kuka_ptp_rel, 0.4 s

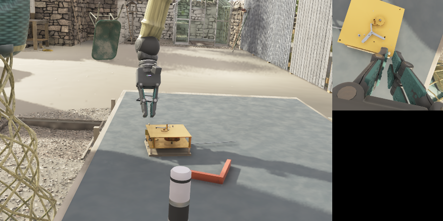R joints 117 20 -4 127 -97 -31 27, 418 -419 103, -26 -36 -90, -81 59 0, 12. Torso joints 812. Camera -398 -1291 428, 69 67 -26, 70 -71 5

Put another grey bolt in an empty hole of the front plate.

PTP_REL {A1 2.25, A2 -0.54, A3 0.01, A4 1.27, A5 0.57, A6 -0.11, A7 0.63}
